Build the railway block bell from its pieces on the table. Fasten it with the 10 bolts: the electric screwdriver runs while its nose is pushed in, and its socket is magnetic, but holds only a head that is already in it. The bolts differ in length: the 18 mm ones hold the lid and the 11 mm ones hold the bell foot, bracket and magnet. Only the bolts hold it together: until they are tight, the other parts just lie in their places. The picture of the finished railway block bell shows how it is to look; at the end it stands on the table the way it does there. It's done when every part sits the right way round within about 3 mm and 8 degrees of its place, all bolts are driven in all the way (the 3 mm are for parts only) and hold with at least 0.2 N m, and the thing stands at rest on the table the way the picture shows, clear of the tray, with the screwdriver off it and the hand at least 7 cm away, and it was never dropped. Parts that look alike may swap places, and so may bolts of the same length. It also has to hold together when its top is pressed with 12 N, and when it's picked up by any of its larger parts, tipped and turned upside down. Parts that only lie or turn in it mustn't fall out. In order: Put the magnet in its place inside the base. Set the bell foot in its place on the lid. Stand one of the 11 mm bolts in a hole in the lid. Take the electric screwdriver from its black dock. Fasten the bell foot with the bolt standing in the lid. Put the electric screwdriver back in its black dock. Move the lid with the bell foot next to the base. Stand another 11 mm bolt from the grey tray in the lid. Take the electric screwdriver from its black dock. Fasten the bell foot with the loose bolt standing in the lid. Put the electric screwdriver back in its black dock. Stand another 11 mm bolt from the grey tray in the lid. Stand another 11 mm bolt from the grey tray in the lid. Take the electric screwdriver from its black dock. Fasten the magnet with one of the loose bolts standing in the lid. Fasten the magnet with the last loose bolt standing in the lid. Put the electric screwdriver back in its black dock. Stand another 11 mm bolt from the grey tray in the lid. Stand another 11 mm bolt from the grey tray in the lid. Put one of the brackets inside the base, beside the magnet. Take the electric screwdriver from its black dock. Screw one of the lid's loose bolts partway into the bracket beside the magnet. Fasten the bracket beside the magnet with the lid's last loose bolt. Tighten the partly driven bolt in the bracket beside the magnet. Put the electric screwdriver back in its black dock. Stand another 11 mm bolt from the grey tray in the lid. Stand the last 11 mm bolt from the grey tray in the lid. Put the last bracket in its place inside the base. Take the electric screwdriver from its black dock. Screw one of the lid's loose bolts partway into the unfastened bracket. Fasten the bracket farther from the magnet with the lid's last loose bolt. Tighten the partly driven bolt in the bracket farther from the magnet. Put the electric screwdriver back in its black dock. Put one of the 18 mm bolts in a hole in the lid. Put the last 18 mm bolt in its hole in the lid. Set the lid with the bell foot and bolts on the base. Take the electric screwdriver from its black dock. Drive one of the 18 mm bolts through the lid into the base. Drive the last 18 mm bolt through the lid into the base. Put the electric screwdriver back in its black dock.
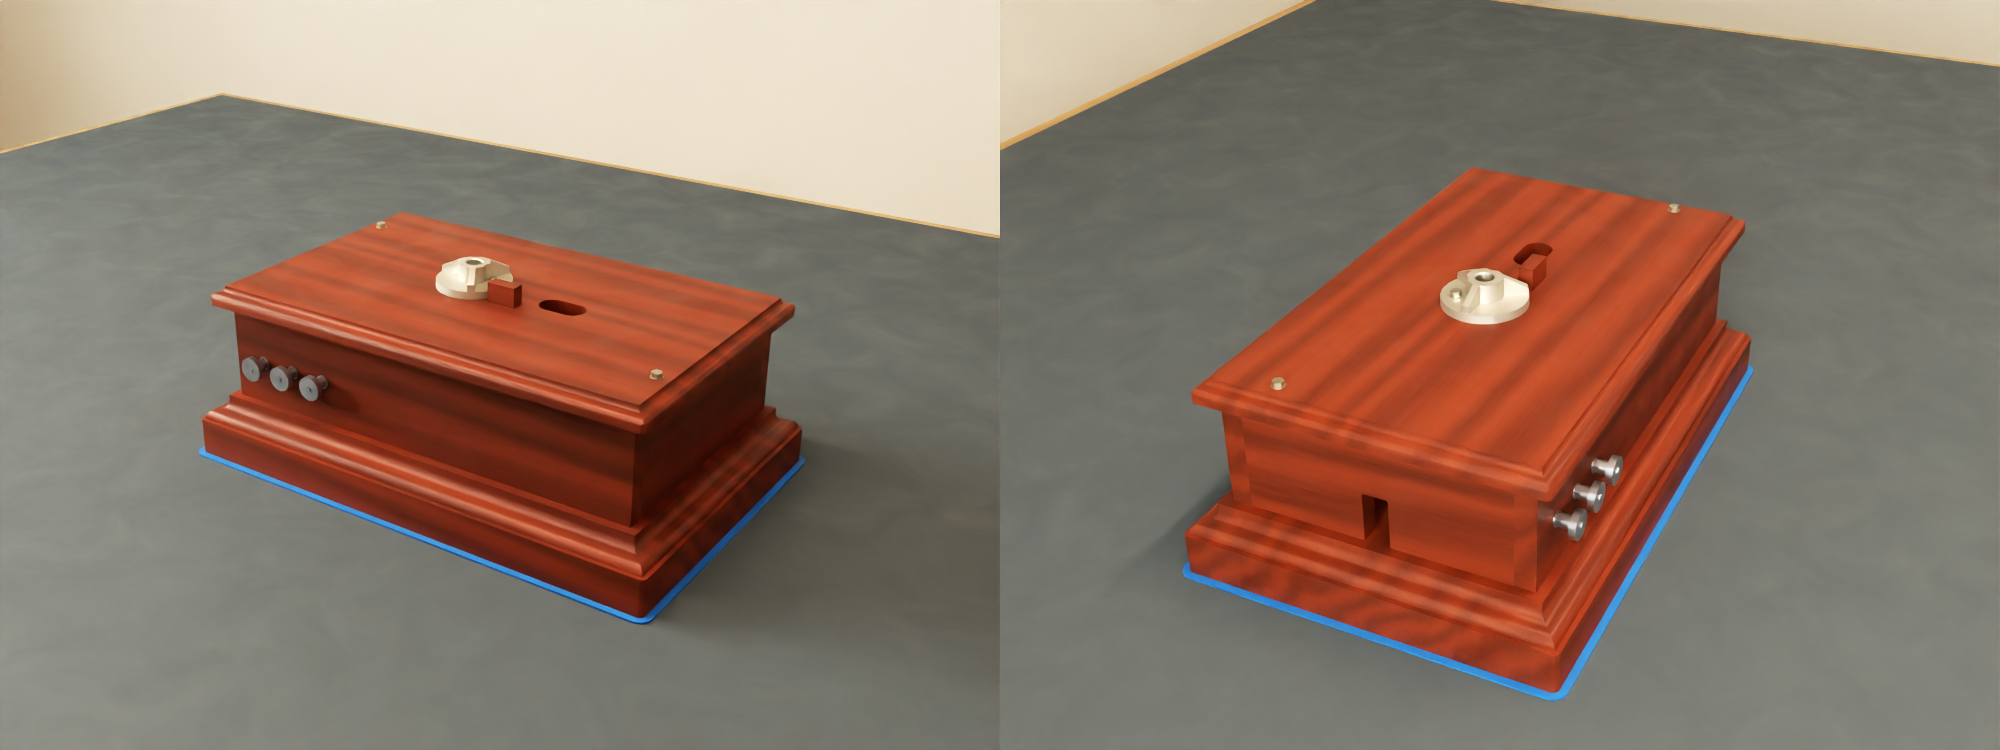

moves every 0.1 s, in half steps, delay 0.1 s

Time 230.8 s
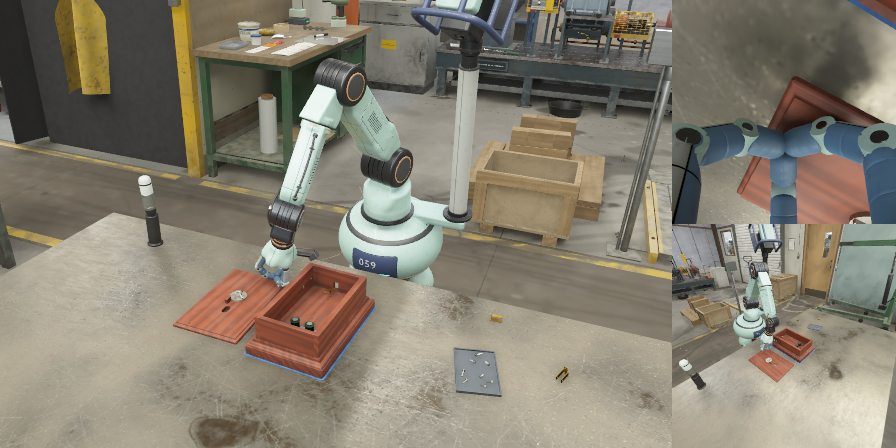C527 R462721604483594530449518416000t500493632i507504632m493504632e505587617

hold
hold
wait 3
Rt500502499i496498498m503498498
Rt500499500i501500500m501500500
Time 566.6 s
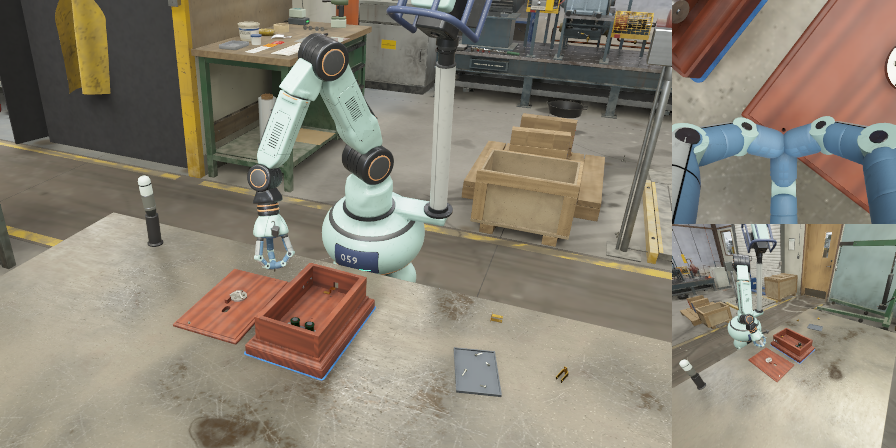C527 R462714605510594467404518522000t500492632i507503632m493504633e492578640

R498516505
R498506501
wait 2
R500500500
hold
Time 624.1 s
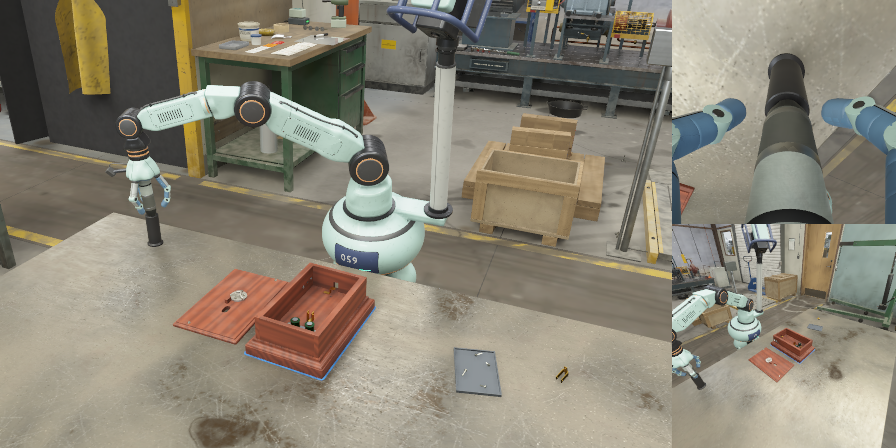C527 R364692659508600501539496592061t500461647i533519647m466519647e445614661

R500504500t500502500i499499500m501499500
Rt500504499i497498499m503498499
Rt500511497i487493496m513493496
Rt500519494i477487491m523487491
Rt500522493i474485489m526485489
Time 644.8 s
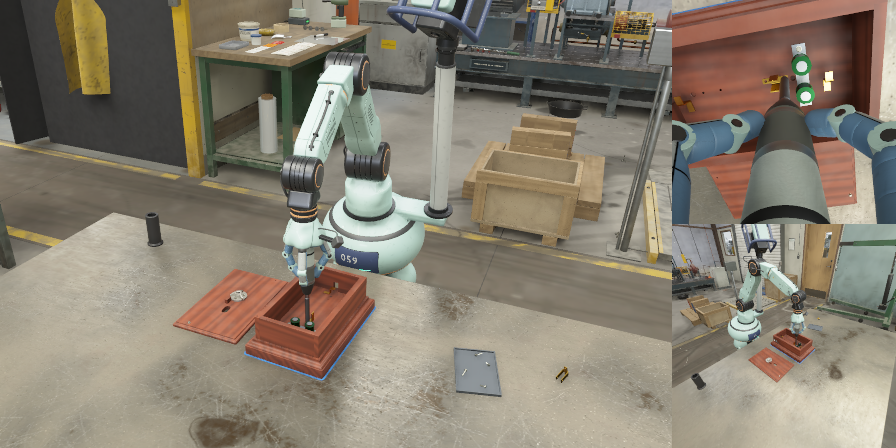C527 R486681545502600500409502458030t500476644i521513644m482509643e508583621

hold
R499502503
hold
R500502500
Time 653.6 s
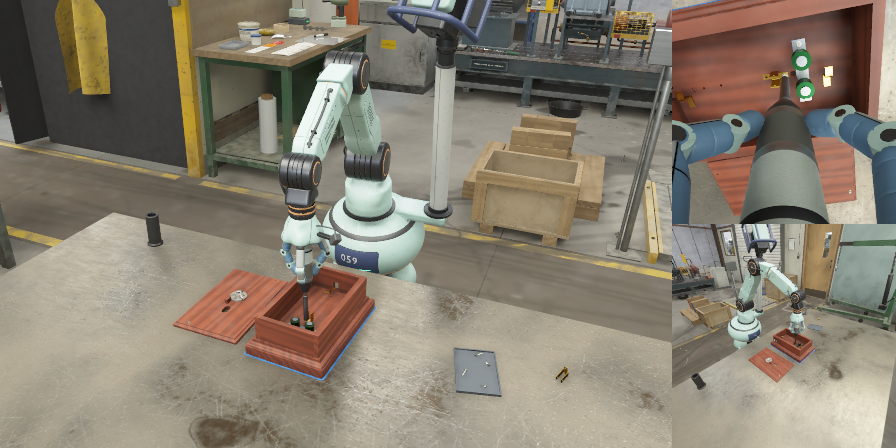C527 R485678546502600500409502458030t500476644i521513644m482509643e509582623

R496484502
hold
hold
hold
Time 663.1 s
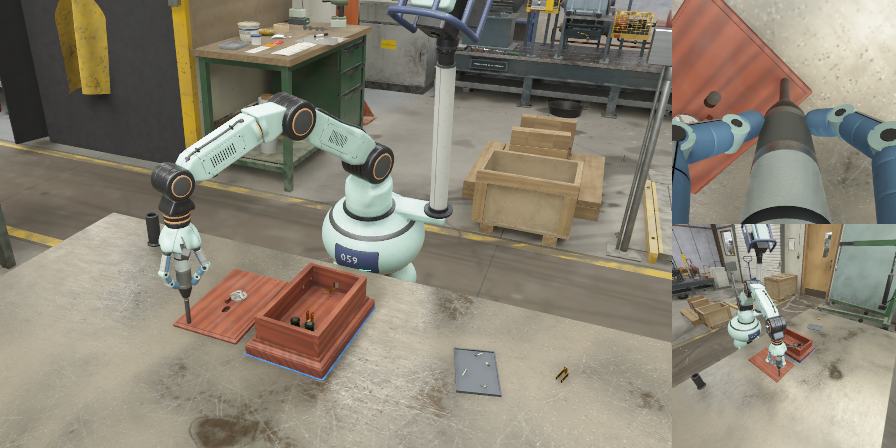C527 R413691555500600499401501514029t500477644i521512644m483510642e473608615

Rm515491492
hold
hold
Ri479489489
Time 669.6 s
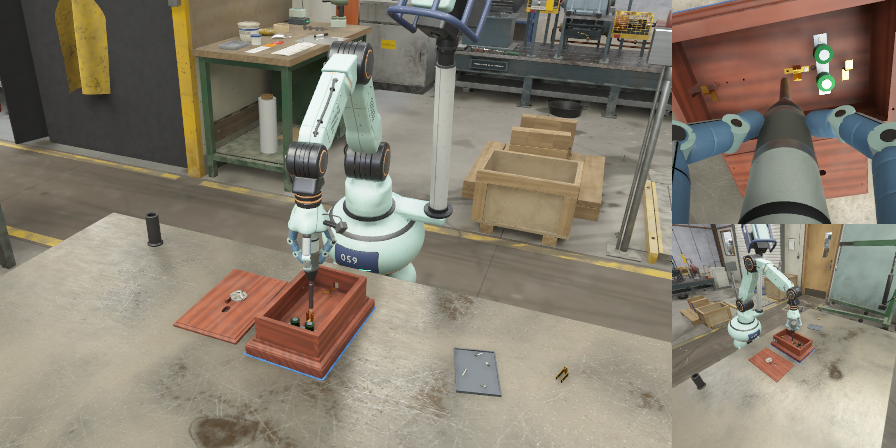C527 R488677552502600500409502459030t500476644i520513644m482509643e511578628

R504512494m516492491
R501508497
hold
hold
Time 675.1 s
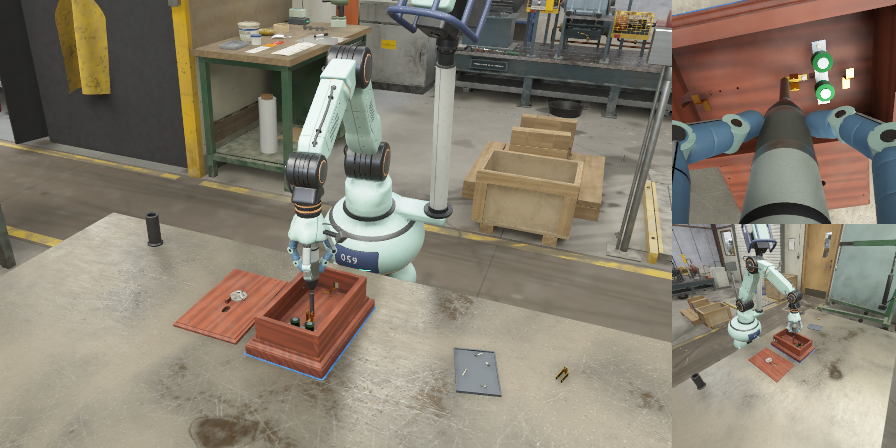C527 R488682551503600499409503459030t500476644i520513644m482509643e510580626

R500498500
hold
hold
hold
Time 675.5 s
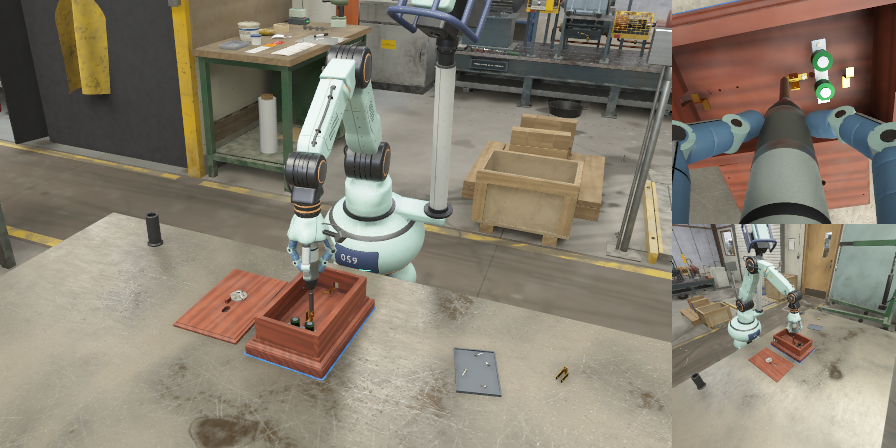C527 R488682551503600499409503459030t500476644i520513644m482509643e510580626

hold
hold
hold
hold
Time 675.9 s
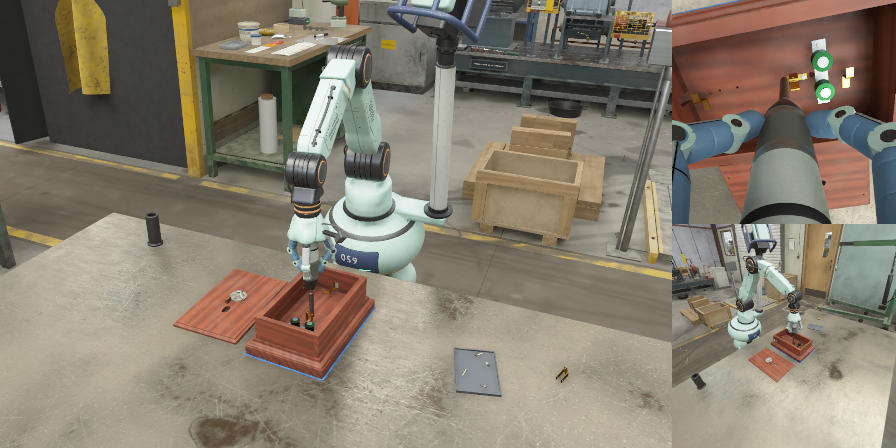C527 R488682551503600499409503459030t500476644i520513644m482509643e510580626

hold
hold
hold
hold
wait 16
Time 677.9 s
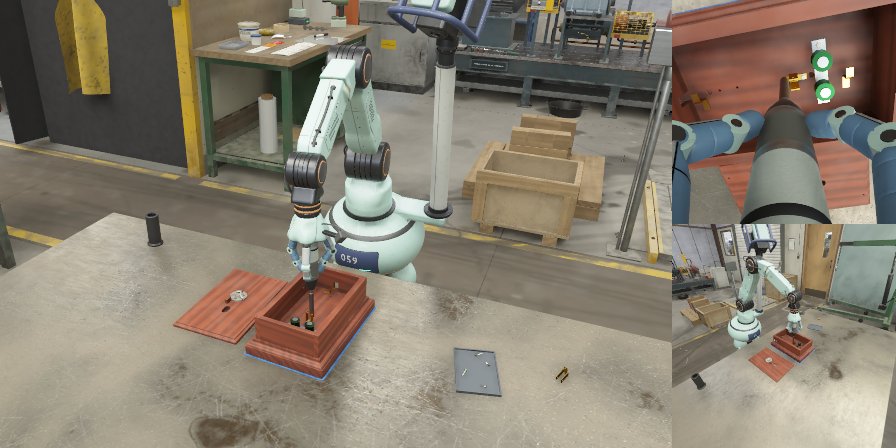C527 R488682551503600499409503459030t500476644i520513644m482509643e510580626

hold
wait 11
R500500500
R500504500
R500510500
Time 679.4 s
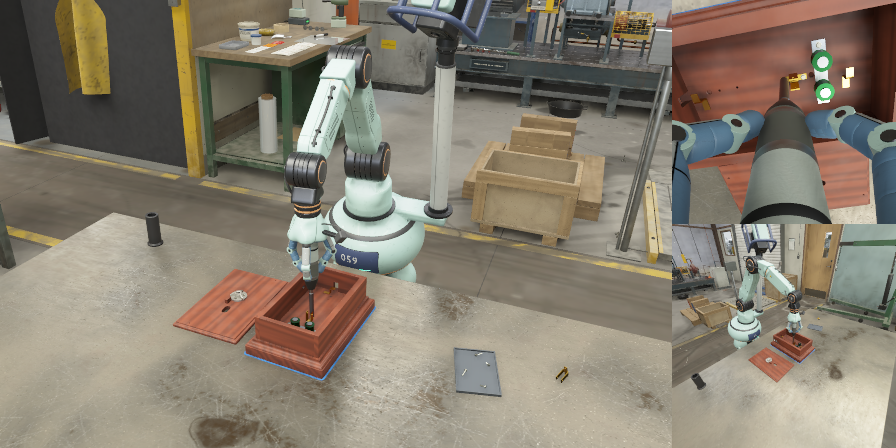C527 R488682551503600499409503459030t500476644i520513644m482509643e510580625

R500512500
R500510500
R501510502
R501512502
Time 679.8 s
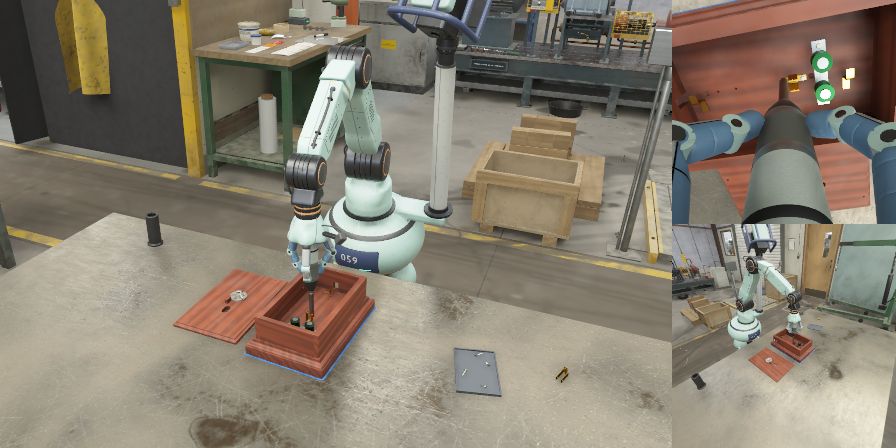C527 R488683551503600499409503459029t500476644i520513644m482509642e510580625

hold
R500512500
hold
R500514500
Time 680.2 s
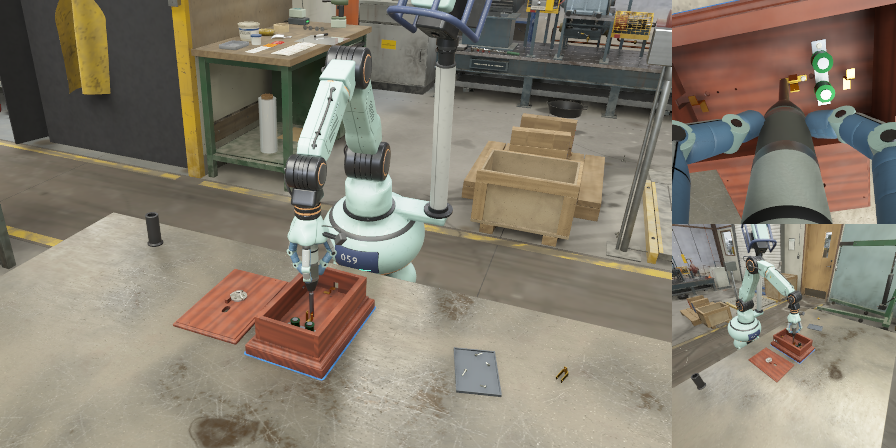C527 R488683551503600499409502459029t500476644i520513644m482509642e510580625

hold
Rm515493492
hold
R501514502
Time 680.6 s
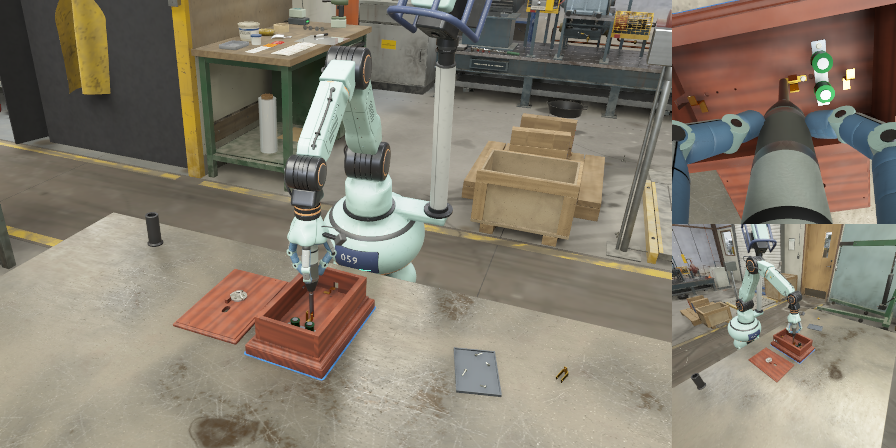C527 R488683551503600499409502459029t500476644i520513644m482509642e510580625

hold
R500514500
R500514500
hold
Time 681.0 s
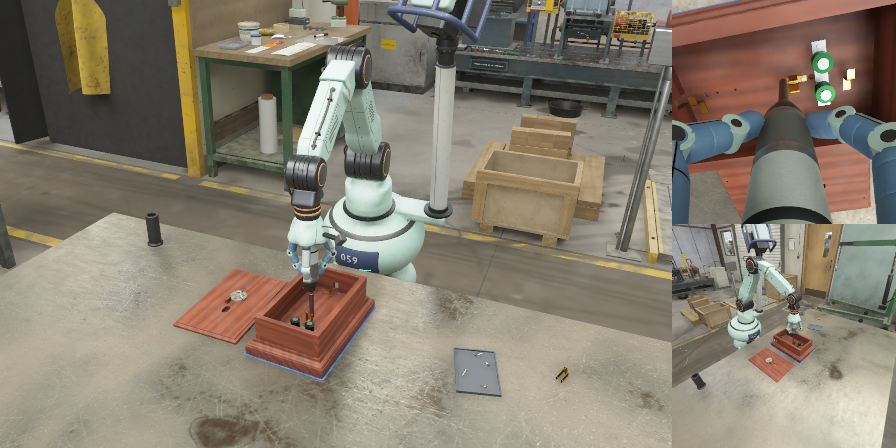C527 R488683551503600499409502459029t500476644i520513644m482509642e509580625

R501514502
hold
R500516500
R500514500
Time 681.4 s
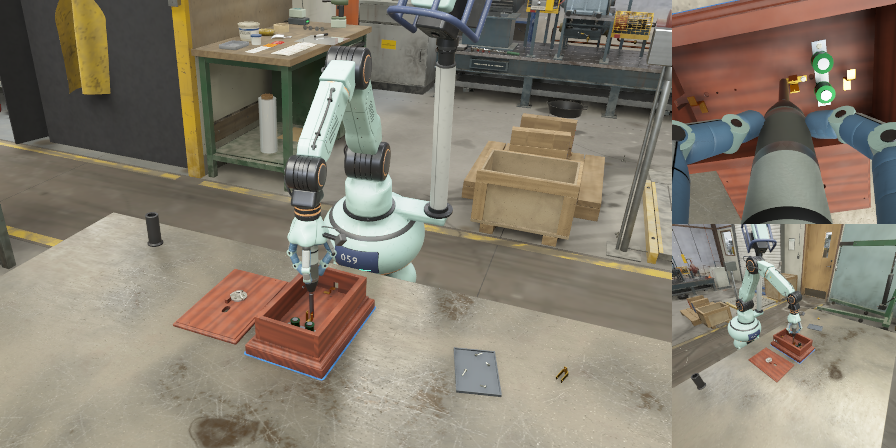C527 R488684551503600499409502459029t500476644i520513644m482509642e509580625

hold
hold
R501514502
R501516502
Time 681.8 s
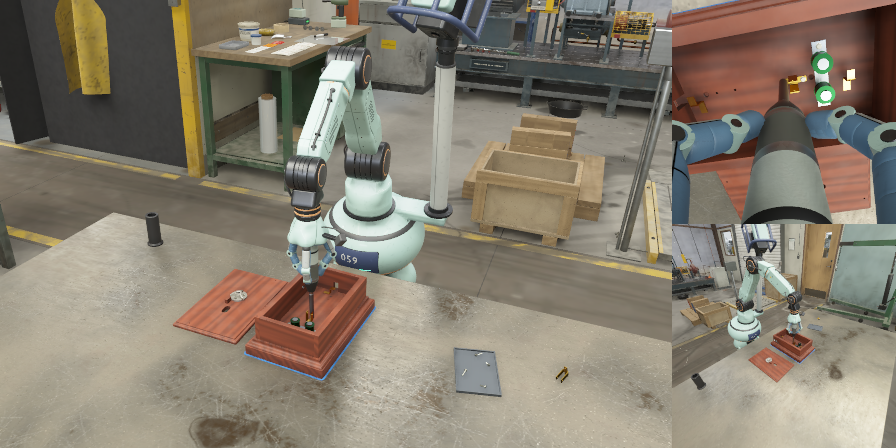C527 R488684551503600499409502459029t500476644i520513644m482509642e509580625

hold
R500514500
hold
hold
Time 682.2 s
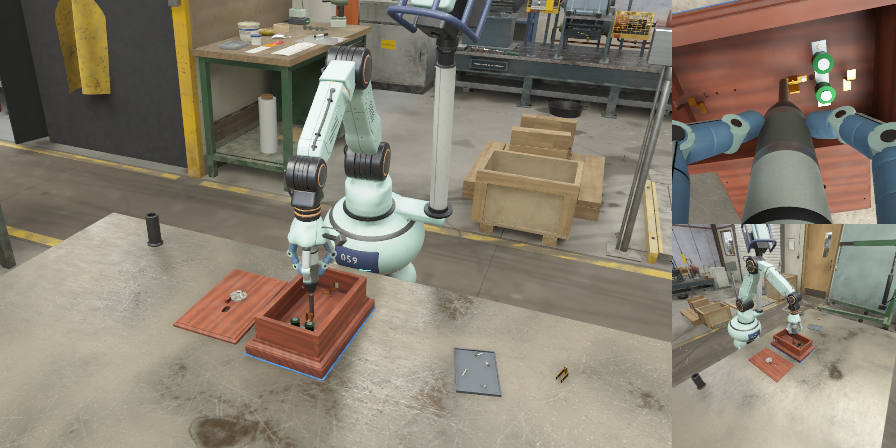C527 R488684551503600499409502459029t500476644i520513644m482509642e509580625

hold
R501516502
hold
R500514500
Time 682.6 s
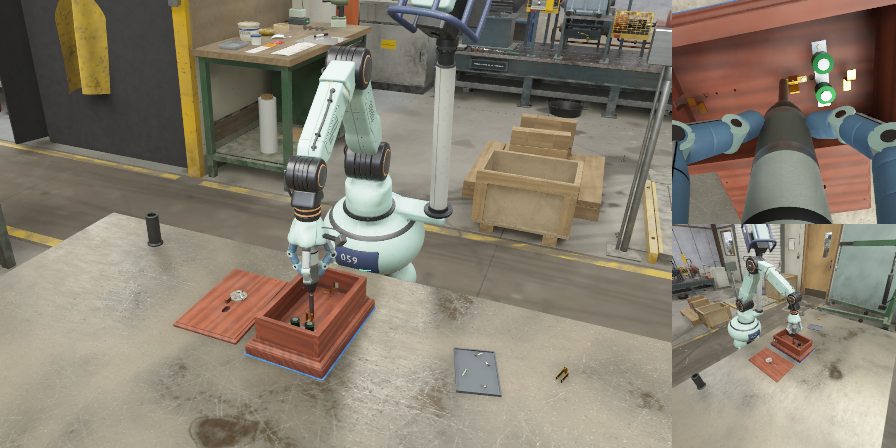C527 R488684551503600499409502459029t500476644i520513644m482509642e509580625

hold
hold
Rm515493493
R501516502
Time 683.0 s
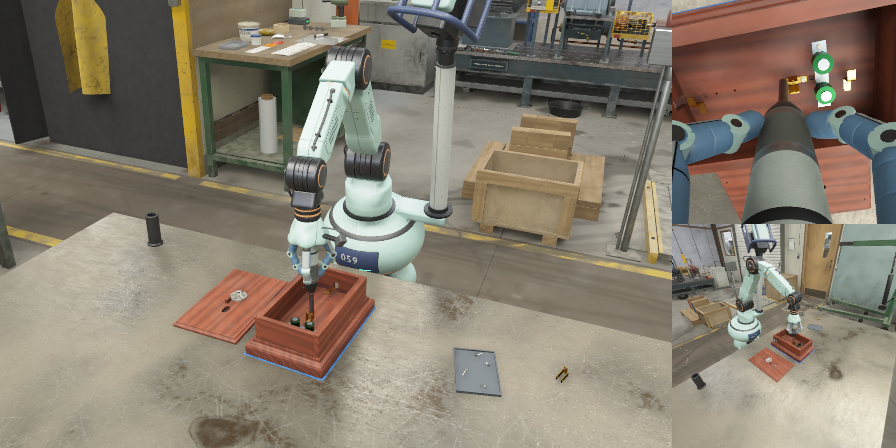C527 R488684551503600499409502459029t500476644i520513644m482509642e509580625

hold
R500514500i479490489m513491493
Ri474494488m509487494
Ri472500489m506483494
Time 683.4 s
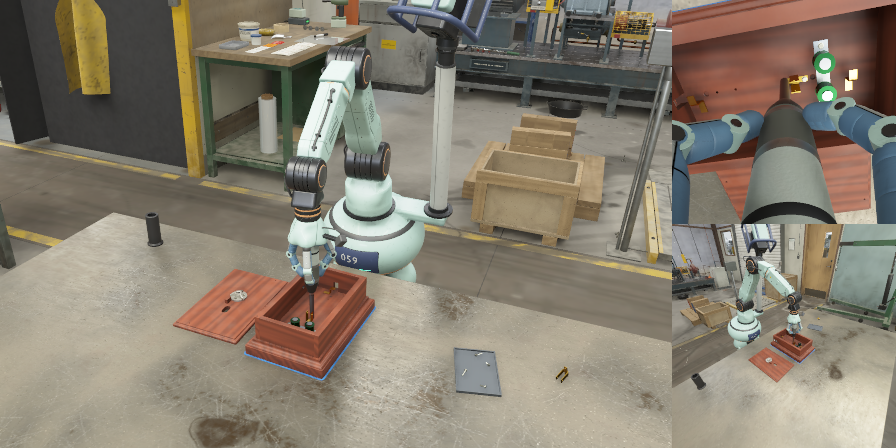C527 R488684551503600499409502458031t500476644i526505643m487515641e509580625

Ri471501489m506482494
Ri475498489m511484492
Ri479495490m514485491
Ri481494491m516487491
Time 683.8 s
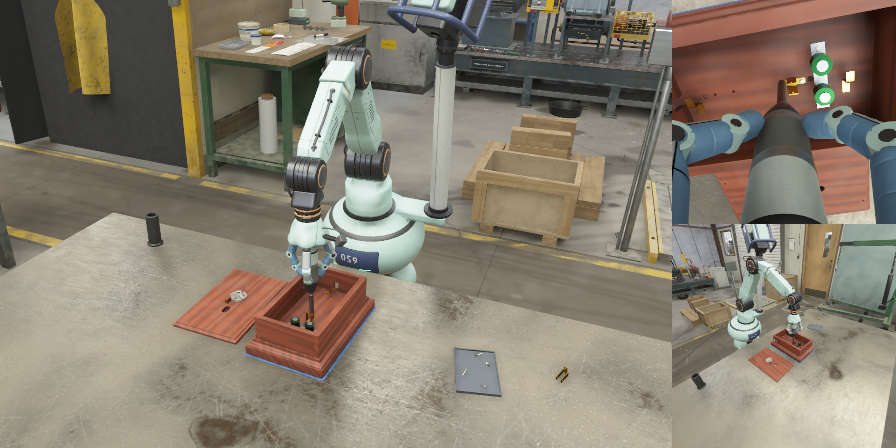C527 R488684550503600498409502458030t500476644i519512643m480510643e509580625

R499516503
hold
Ri481495491m516486491
hold
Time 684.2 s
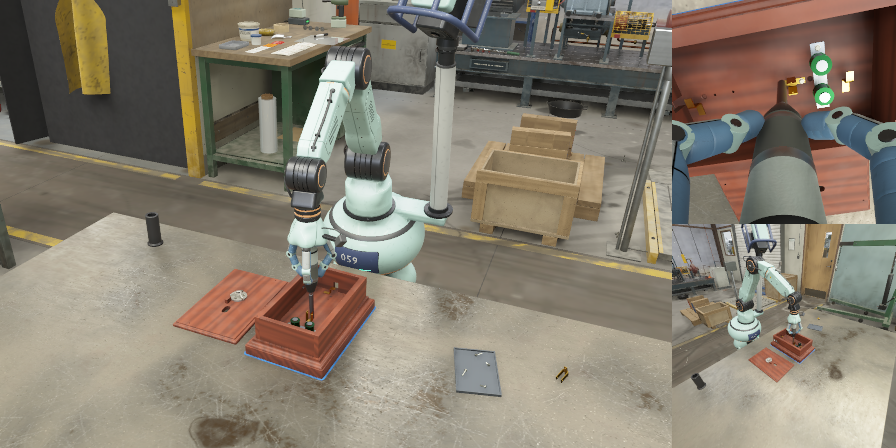C527 R488684550503600498409502458030t500476644i519512643m480510643e509580625

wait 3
Ri481496491
hold
hold
R500514504m516485491
R499508503
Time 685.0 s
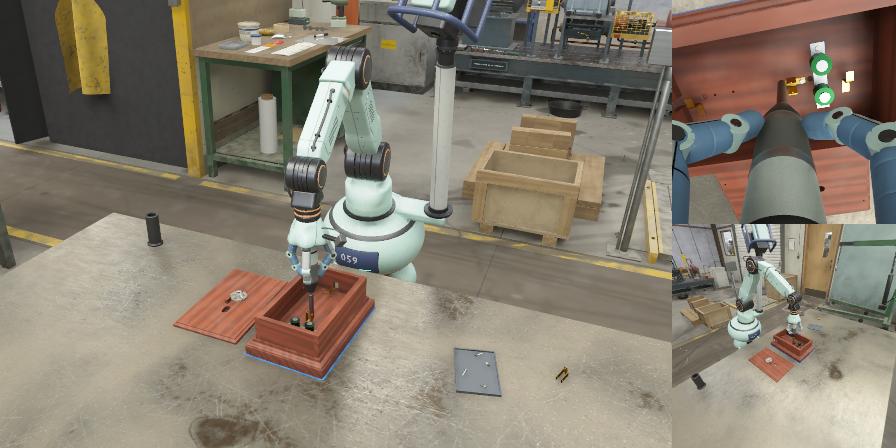C527 R488684551503600498409502458030t500476644i519512643m480510643e509580625

R499502503
R501496502t500514493
R502492504i482496492m517486490
R501488502
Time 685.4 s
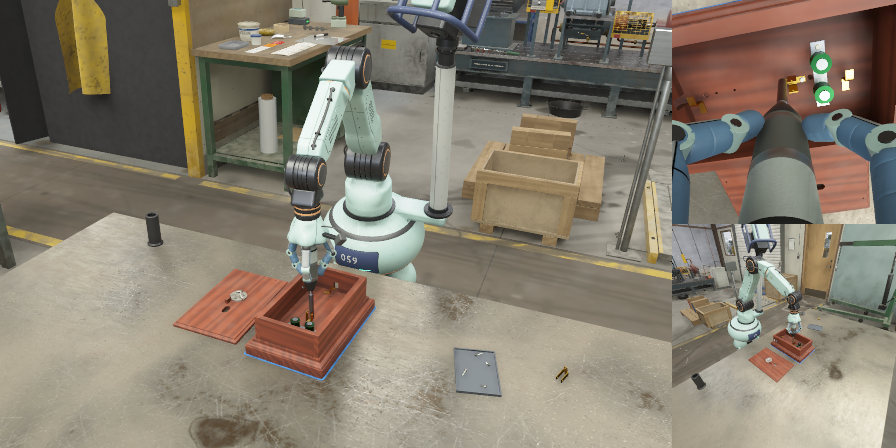C527 R488683551503600499409502459030t500476644i516513643m478509643e510580625

R502486499i484495492m519486489
Ri486494493m521487488
R500494500i487494493m522488488
Ri488493493
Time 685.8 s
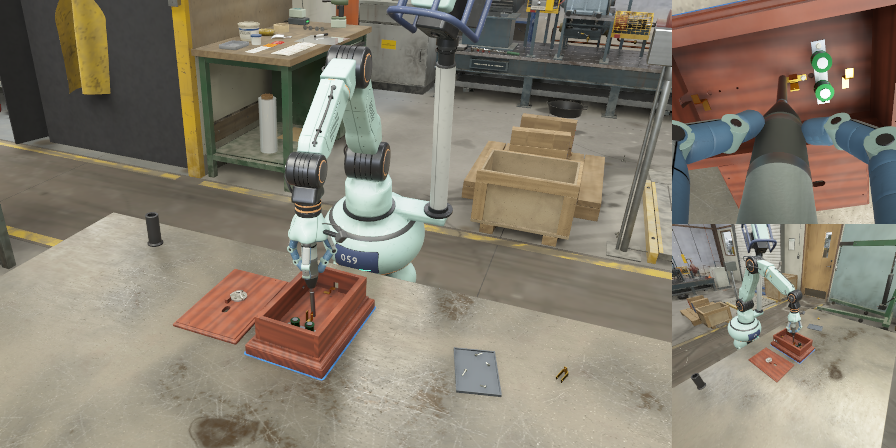C527 R488681551503600499409503459030t500476644i515514643m476508644e510580626

hold
Rt499514493m523488487
Rt499514493
Rt499514493m523488487
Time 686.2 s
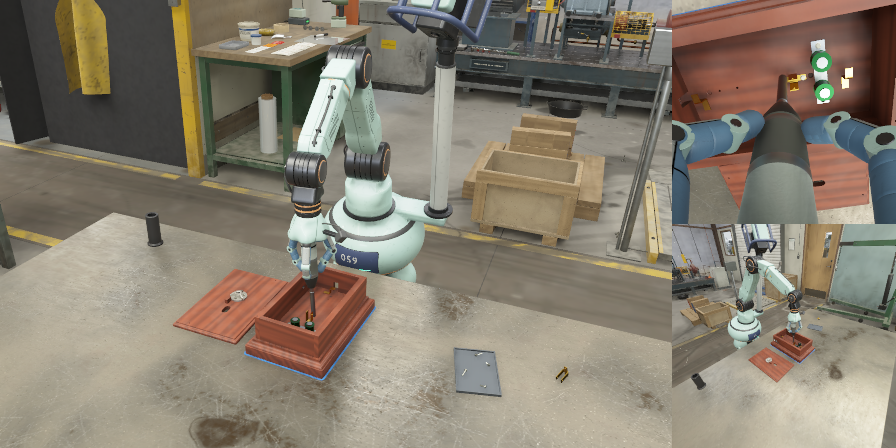C527 R488681551503600499409503459030t500476644i516513643m477509644e510580626

Rt499514494i488493494
R501490502t499514494m523488487
R501470502t499514494
R498452496t499514493m523487486
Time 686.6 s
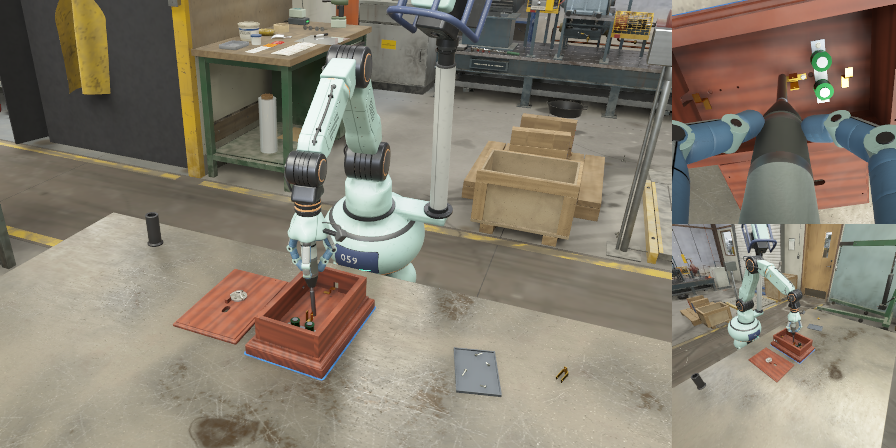C527 R488679551503600499409503459030t500476644i517513644m478510644e510579627

R492448484502500504500t499514493m523487486
R486462476505498506500t499514494i488494494
R487494473505498506500t499514494
R491516478504500504500t499514494m523487486
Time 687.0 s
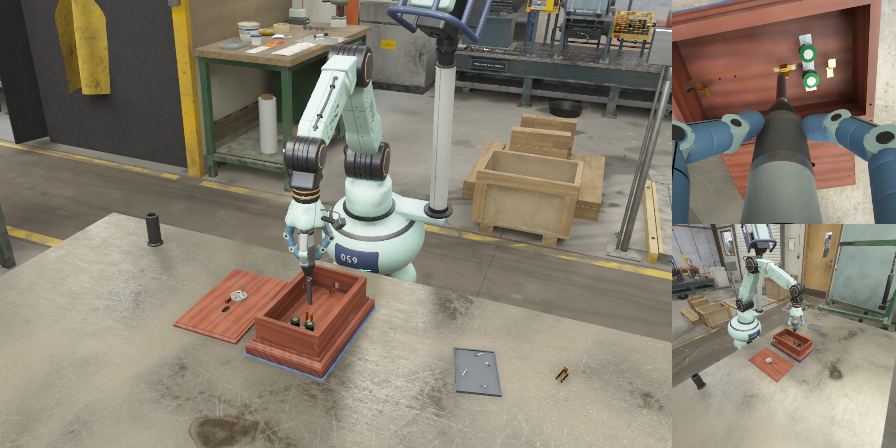C527 R486672546500600502409500458030t500476644i517512644m478510644e510581624

R495522489t499514494
R496516497501500502500t499514493m523486485
R498508501t499514493i488495494
Rt499514493
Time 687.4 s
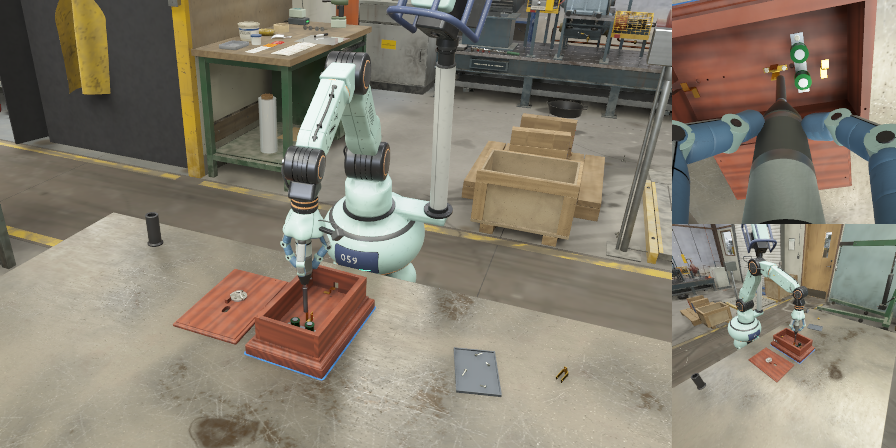C527 R485676545498600504409500458030t500476644i518512644m479510643e509583621

Rt499514493m523486485
Rt499514493
Rt499514493
Rt499514494m523486485
Rt499514494
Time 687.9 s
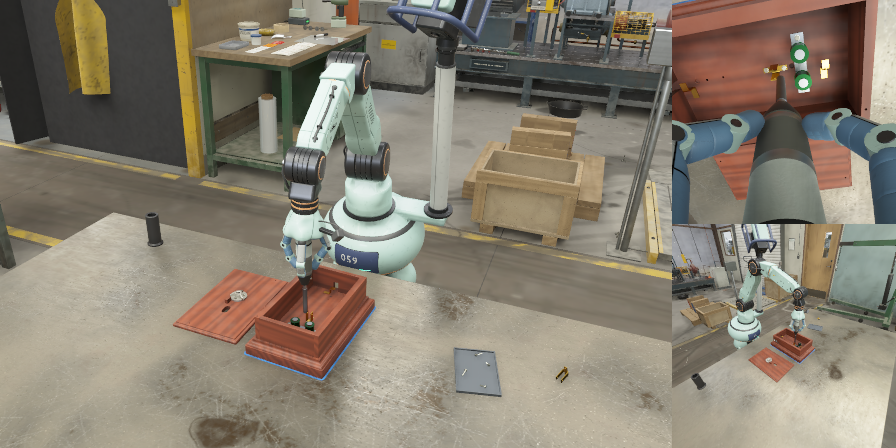C527 R485676545498600503409500458030t500476644i518512644m479510643e509583621

Rt499514494i488495495m524485485
Rt499514494
R500500500498500501500i483488489m519491491
R502508499496500502500
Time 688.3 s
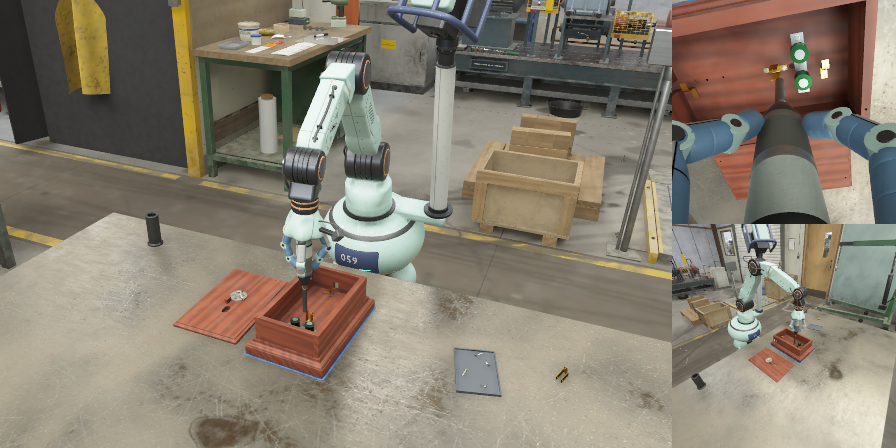C527 R485676545498600503409499458030t500476644i519511644m480511643e509582621

R504516498496500500500
R506518499496500500500i482490489
R506520499496500500500
R504522498
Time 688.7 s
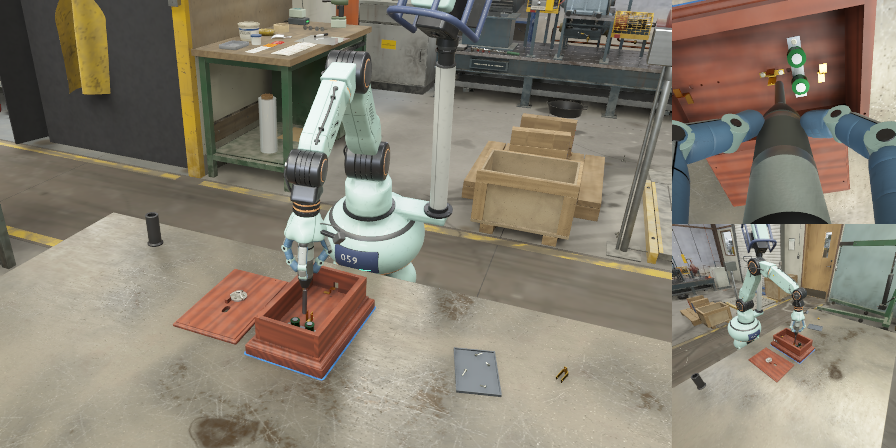C527 R486678545497600500409497458030t500476644i519510644m480512643e510582622

R502524499
hold
Rm518490490
hold
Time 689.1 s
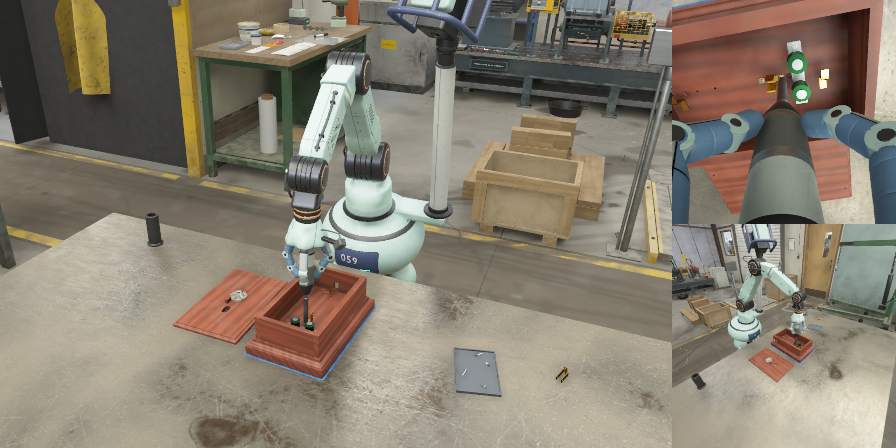C527 R486681545498600499409498458030t500476644i519510644m480511643e510583621

hold
hold
hold
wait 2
R502498499
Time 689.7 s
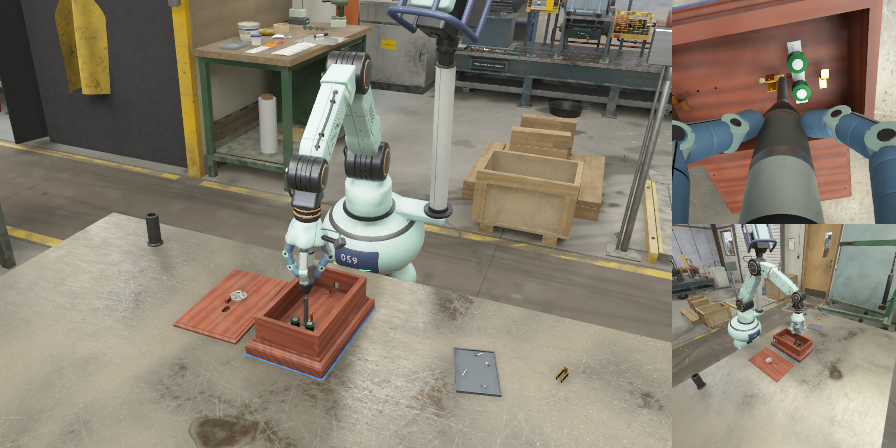C527 R486681545498600499409498458030t500476644i519510644m480511643e510582621

R504498500
hold
hold
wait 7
R501502502
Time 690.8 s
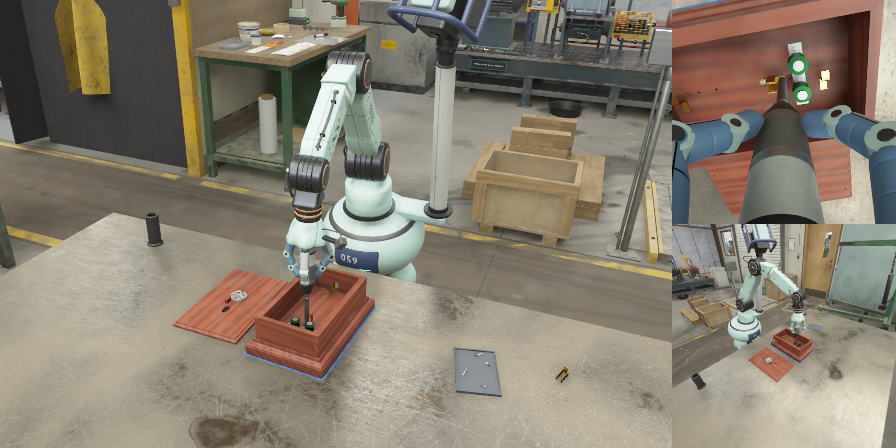C527 R487681544498600499409498458030t500476644i519510644m480511643e510582621

R501508502
R501516502
R501522502
hold
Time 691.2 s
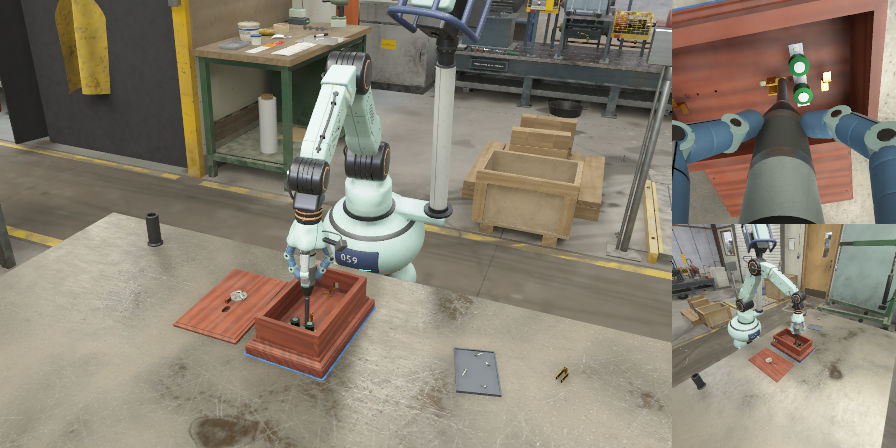C527 R487683545498600499409497458030t500476644i519510643m480511643e510583621

R498514501
Ri482491490m517490491
R500512500
hold
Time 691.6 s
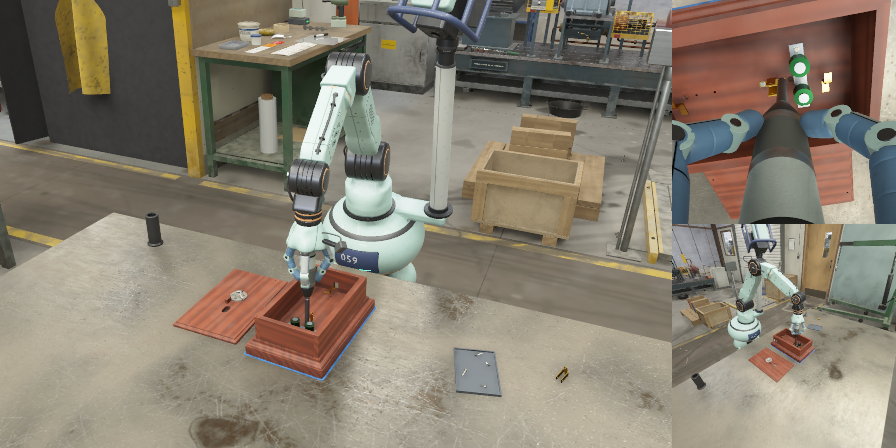C527 R487684545498600499409498458030t500476644i519510643m481511643e509583621

R500514500
hold
hold
R500514500
